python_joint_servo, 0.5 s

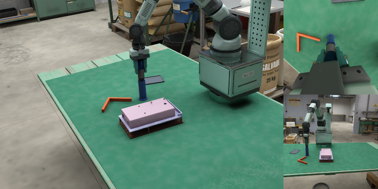R joints 21 36 -11 114 12 30 60, 384 -244 170, 0 0 -100, -99 17 0, 35. Camera 1069 1182 854, -38 -80 -46, -88 46 -8
arm.servo_j([0.361, 0.632, -0.186, 1.994, 0.212, 0.529, 1.049])
arm.gripper.move(0.035)

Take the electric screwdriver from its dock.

arm.servo_j([0.354, 0.607, -0.195, 1.991, 0.205, 0.564, 1.054])
arm.gripper.move(0.025)
